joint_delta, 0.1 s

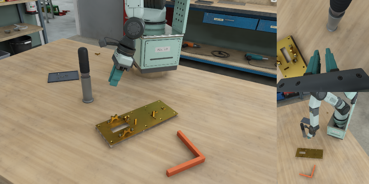R joints -52 41 8 132 -99 24 -24, 260 262 109, 37 -1 -93, -1 -100 1, 18. Camera 400 960 506, -28 -80 -53, -95 31 4

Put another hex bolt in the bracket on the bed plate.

R522508490534396567628500
